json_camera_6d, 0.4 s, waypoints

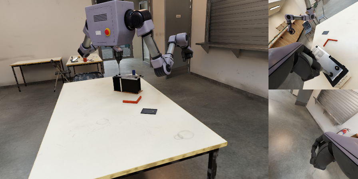R 420 -227 1411, 7 94 33, 62 -31 73, 0, tips 15 41 108, 21 50 109, 5 44 69, -12 41 61, -27 38 56. L -159 -304 1740, 11 94 32, -71 -15 69, 25, tips 15 -21 124, 22 -61 125, 5 -60 125, -12 -43 56, -28 -40 51. Base. Camera 591, -7 -94 -33
{"right": {"position": [0.420, -0.227, 1.411], "rotation": [-0.785, -0.150, 0.602, 0.616, -0.306, 0.726], "gripper": 0.000, "thumb": [0.015, 0.041, 0.108], "index": [0.021, 0.050, 0.109], "middle": [0.005, 0.044, 0.069], "ring": [-0.012, 0.041, 0.061], "little": [-0.027, 0.038, 0.056]}, "left": {"position": [-0.159, -0.304, 1.740], "rotation": [-0.696, 0.304, -0.651, -0.710, -0.151, 0.688], "gripper": 0.025, "thumb": [0.015, -0.021, 0.124], "index": [0.022, -0.061, 0.125], "middle": [0.005, -0.060, 0.125], "ring": [-0.012, -0.043, 0.056], "little": [-0.028, -0.040, 0.051]}, "base": [0.000, 0.000, 0.000]}

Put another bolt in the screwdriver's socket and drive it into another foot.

{"right": {"position": [0.420, -0.227, 1.411], "rotation": [-0.785, -0.151, 0.601, 0.616, -0.306, 0.726], "gripper": 0.000, "thumb": [0.016, 0.041, 0.108], "index": [0.021, 0.049, 0.108], "middle": [0.005, 0.044, 0.069], "ring": [-0.012, 0.041, 0.060], "little": [-0.027, 0.038, 0.056]}, "left": {"position": [-0.160, -0.304, 1.742], "rotation": [-0.697, 0.294, -0.654, -0.710, -0.157, 0.686], "gripper": 0.010, "thumb": [0.020, -0.062, 0.107], "index": [0.020, -0.041, 0.116], "middle": [0.005, -0.041, 0.115], "ring": [-0.012, -0.042, 0.056], "little": [-0.027, -0.040, 0.051]}, "base": [0.000, 0.000, 0.000]}
